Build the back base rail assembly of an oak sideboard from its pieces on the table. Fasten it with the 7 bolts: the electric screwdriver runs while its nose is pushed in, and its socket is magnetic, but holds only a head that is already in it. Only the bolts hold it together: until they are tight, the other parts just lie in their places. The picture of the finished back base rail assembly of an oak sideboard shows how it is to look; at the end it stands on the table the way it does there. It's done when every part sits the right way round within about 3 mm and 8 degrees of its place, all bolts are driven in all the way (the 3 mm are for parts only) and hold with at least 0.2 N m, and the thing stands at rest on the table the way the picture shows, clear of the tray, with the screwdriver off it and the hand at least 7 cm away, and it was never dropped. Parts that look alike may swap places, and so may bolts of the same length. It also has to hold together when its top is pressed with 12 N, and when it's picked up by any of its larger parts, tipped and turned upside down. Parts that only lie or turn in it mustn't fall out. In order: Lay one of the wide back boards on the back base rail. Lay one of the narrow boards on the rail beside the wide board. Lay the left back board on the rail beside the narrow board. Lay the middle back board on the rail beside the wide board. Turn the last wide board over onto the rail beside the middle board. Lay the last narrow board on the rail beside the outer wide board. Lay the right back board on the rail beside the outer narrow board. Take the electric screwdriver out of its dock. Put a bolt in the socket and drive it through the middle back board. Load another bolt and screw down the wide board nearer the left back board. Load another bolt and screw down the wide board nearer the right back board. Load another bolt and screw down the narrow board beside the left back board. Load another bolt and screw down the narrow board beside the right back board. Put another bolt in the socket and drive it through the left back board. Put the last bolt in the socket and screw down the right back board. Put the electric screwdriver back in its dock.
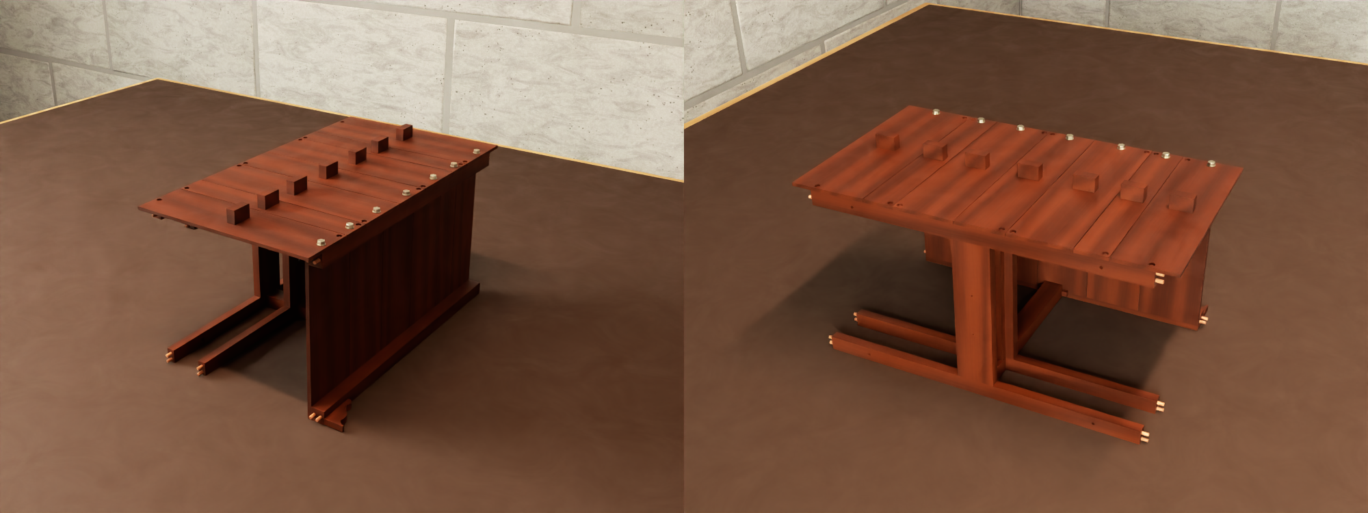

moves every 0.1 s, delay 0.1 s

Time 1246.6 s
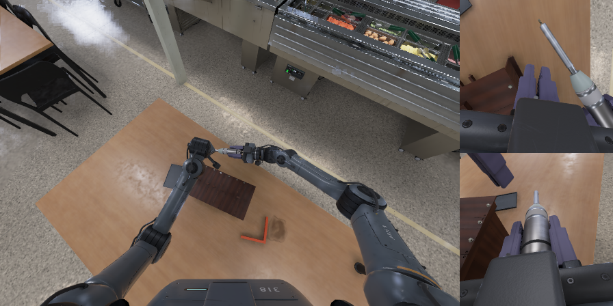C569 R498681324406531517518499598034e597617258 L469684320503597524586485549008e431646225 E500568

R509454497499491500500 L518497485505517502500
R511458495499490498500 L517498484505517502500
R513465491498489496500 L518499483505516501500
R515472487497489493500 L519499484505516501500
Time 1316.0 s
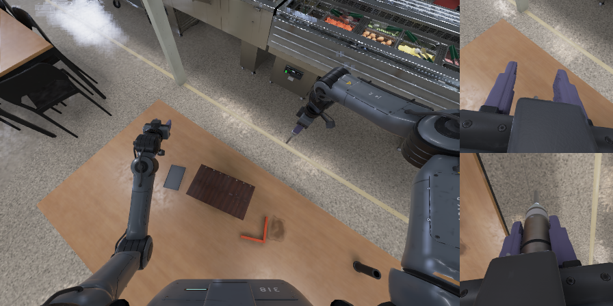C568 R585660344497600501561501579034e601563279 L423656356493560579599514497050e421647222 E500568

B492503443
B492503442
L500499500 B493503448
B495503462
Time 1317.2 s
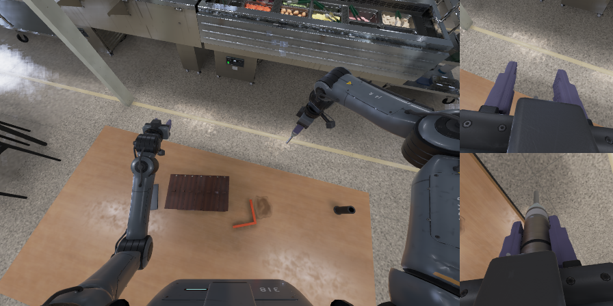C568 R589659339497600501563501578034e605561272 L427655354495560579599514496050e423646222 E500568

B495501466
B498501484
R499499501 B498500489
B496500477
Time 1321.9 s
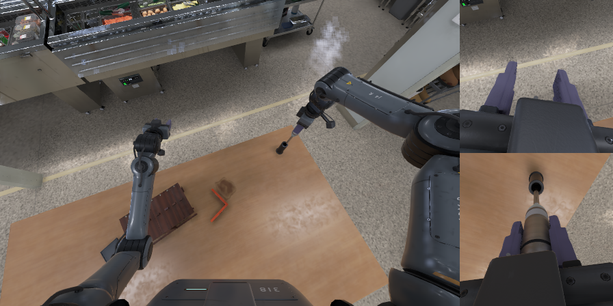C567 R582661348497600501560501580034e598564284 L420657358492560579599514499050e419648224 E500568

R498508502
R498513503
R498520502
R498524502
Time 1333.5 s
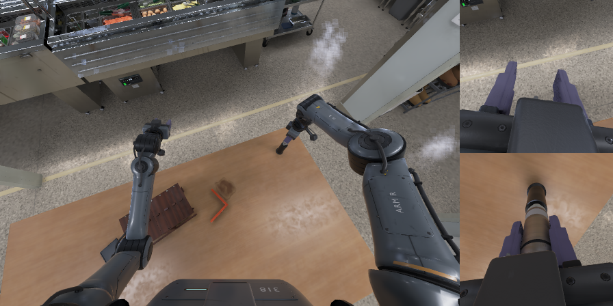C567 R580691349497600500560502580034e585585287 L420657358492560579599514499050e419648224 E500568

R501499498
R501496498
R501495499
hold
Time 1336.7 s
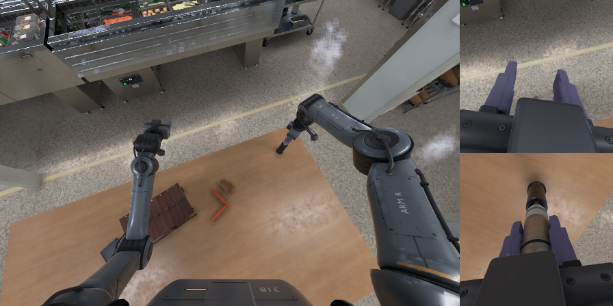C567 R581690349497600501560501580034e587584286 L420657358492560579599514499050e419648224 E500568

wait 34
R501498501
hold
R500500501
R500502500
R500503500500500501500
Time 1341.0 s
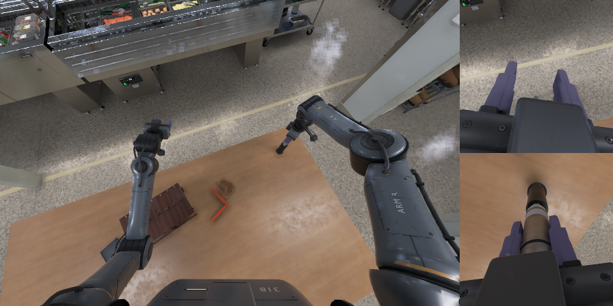C567 R581692349496600500560502580034e586586286 L420657358492560579599514499050e419648224 E500568

R500503501
R500503501
R500503501
R500503501
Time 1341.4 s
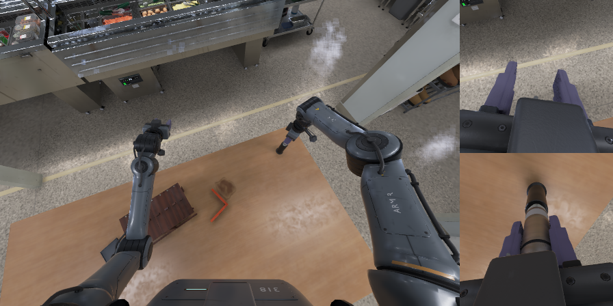C567 R581693349497600500560502580034e585587286 L420657358492560579599514499050e419648224 E500568

R500499500500500500500
hold
hold
hold
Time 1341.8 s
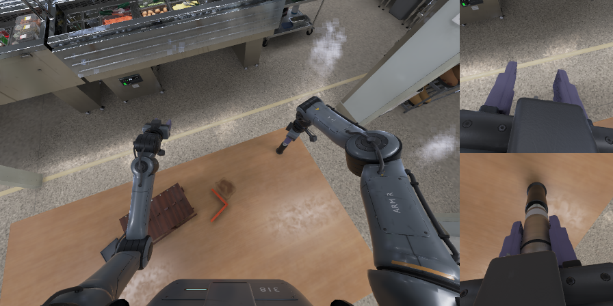C567 R581693349497600500560502580034e585587286 L420657358492560579599514499050e419648224 E500568

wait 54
R500499501501500500500
R500500501
R499501501
R499502501
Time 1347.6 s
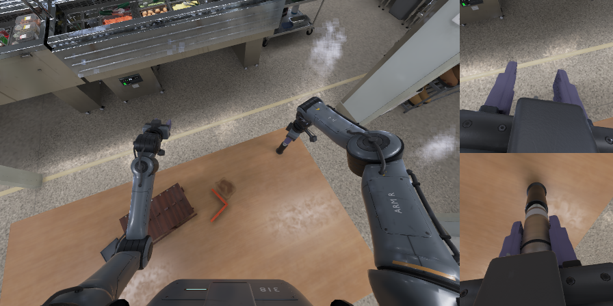C567 R581693349497600501560502580034e585587286 L420657357492560579599514499050e419648224 E500568

R499503501
R499504501
R500499500500500500500
hold
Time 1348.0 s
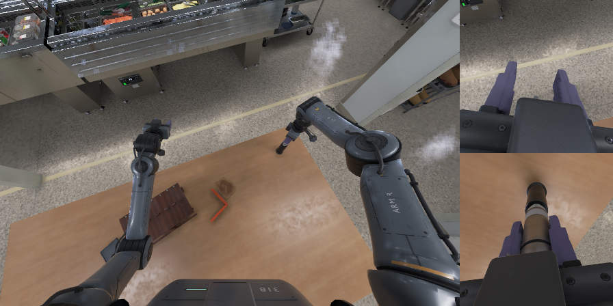C567 R581693349497600500560502580034e585587286 L420657358492560579599514499050e419648224 E500568

R500499501
hold
hold
hold
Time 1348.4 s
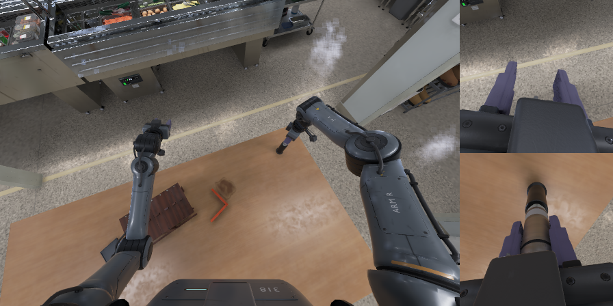C567 R581693349497600500560502580034e584587287 L420657357492560579599514499050e419648224 E500568

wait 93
R499499501501500500500
hold
hold
hold
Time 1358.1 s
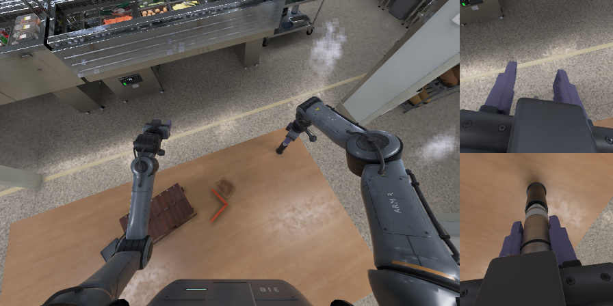C567 R581693349497600500560501580034e585587286 L420657357492560579599514499050e419648224 E500568

R499499502
hold
R499499503
R499500503
hold
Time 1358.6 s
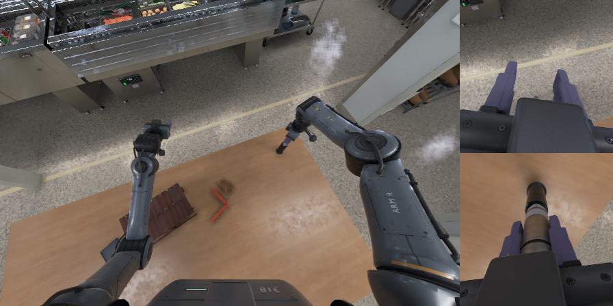C567 R581693349497600500560502580034e584587287 L420657357492560579599514499050e419648224 E500568

R499502502
R499503502
R499504502
R499499501501500500500
hold
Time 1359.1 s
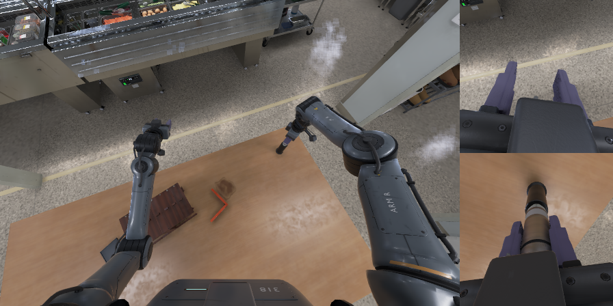C567 R581693349497600499560502580034e583588287 L420657358492560579599514499050e419648224 E500568

hold
hold
R499499502
hold
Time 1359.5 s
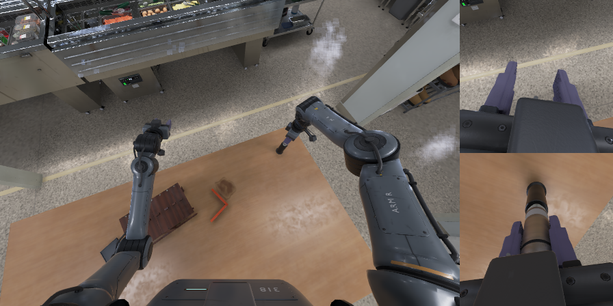C567 R581693349498600500560502580034e584587287 L420657357492560579599514499050e419648224 E500568

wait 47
R500499502501500501500
hold
R500499501
R500498500
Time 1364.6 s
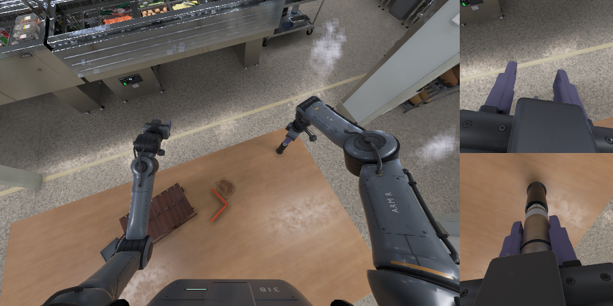C567 R581693349497600500560502580034e584587287 L420657357492560579599514499050e419648224 E500568

hold
R500499500
R500500500
R500501501
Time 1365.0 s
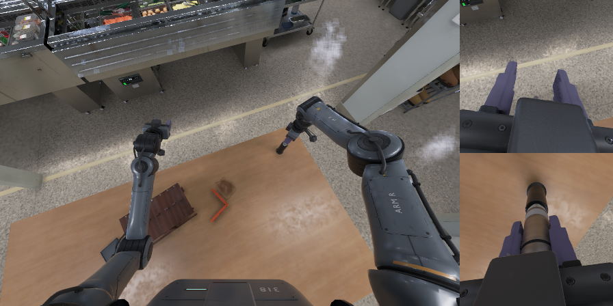C567 R581693349497600501560501580034e585587286 L420657358492560579599514499050e419648224 E500568

R500502501
R500503501
R500504500
R500499500500500500500
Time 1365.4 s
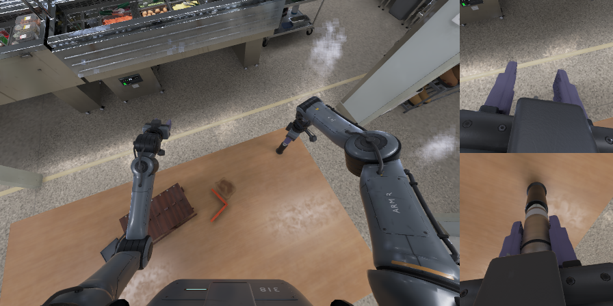C567 R581693349497600500560502580034e584588286 L420657358492560579599514499050e419648224 E500568

R500499500501500500500
hold
hold
hold
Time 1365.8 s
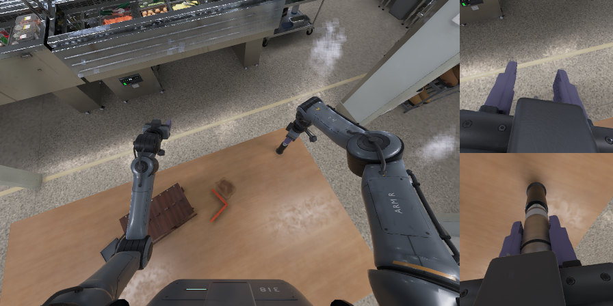C567 R581693349497600501560501580034e585587286 L420657357492560579599514499050e419648224 E500568

hold
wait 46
R499500501500500500522
hold
hold
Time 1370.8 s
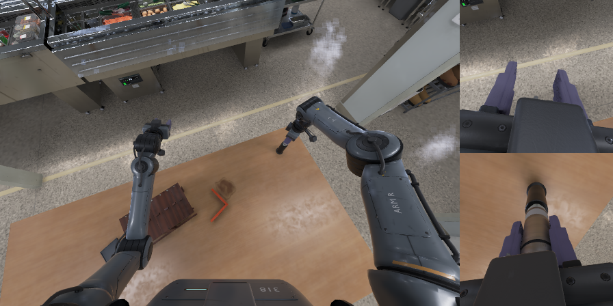C567 R581693349497600500560501580034e585587286 L420657358492560579599514499050e419648224 E500568

hold
hold
hold
R501500499
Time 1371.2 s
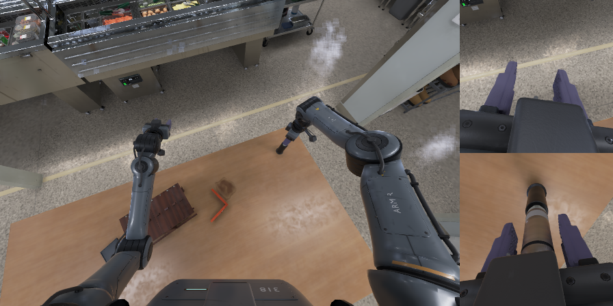C567 R581693349497600501560501580056e585587286 L420657358492560579599514499050e419648224 E500568

R500496499
R499491499
R500483500
R501474500
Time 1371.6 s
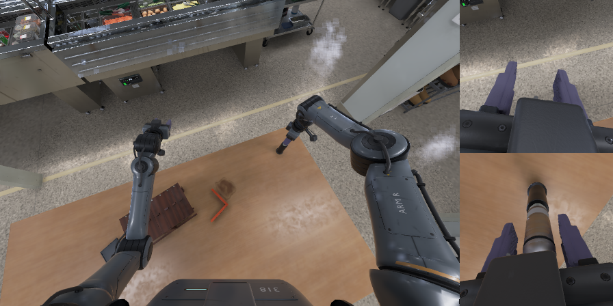C567 R580689349497600501560501580056e588584286 L420657358492560579599514499050e419648224 E500568

R501466500
R501461500
R501462500
R500466501
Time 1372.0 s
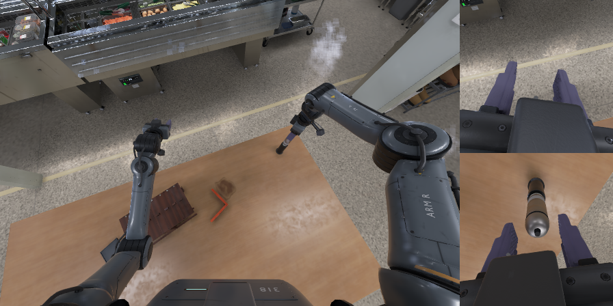C567 R581673349497600501560501580056e595573285 L420657358492560579599514499050e419648224 E500568

R500476501
R500484500
R500492500
hold
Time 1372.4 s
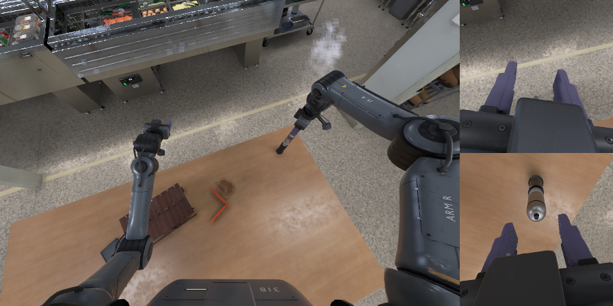C567 R581665349497600501560501580056e597569284 L420657358492560579599514499050e419648224 E500568

hold
hold
R500500499
hold
hold
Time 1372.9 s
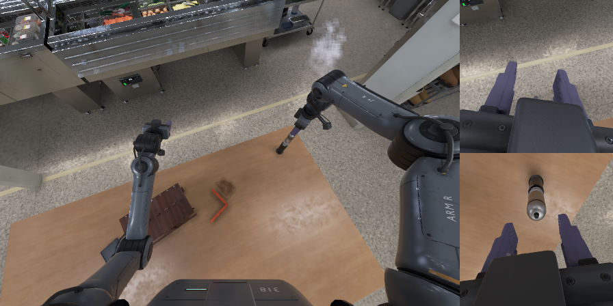C567 R581665349497600501560501580056e597569284 L420657358492560579599514499050e419648224 E500568

hold
hold
hold
hold
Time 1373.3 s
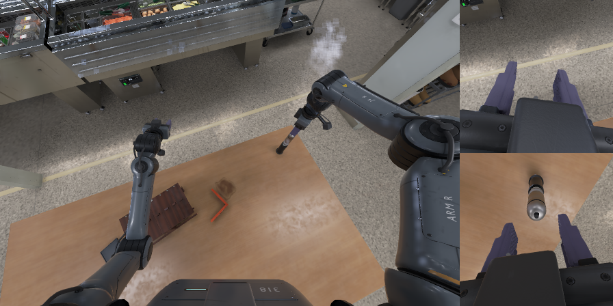C567 R581665349497600501560501580056e597569284 L420657358492560579599514499050e419648224 E500568

hold
hold
hold
hold
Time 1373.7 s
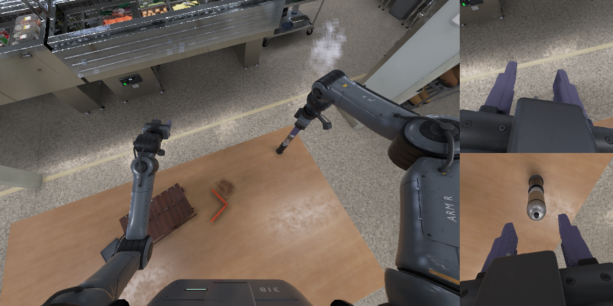C567 R581665349497600501560501580056e597569284 L420657358492560579599514499050e419648224 E500568

done
